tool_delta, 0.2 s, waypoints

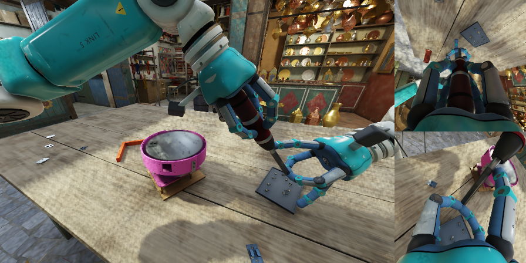R 187 200 209, -84 54 1, 12 17 98, 0, tips 0 -5 111, 75 0 122, 0 5 111, -75 0 122. L 100 86 212, 62 78 0, -60 48 64, 23, tips 0 18 123, 18 0 122, 0 -18 122, -18 0 122. Base. Head 7 25. Camera 323, 0 42 91, 100 0 0

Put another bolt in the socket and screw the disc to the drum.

R501499500500500500504t500497500i500500500m500503500r500500500 L500500499499500500485t500477486i467495475m499535473r534495476 B499500500 E498502
